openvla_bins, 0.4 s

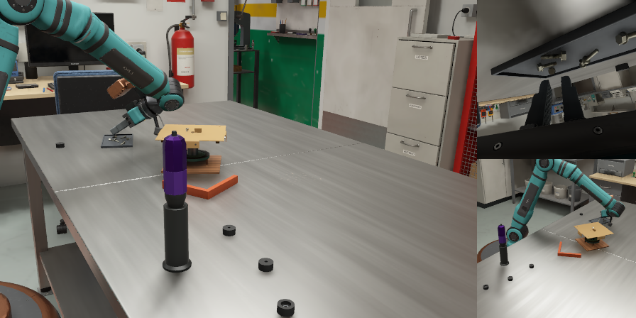R -401 -96 1543, -82 48 31, -19 28 -94, 14. Base. Camera 398, 2 -96 -29

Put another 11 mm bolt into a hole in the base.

129 135 131 128 130 129 33 128 128 128
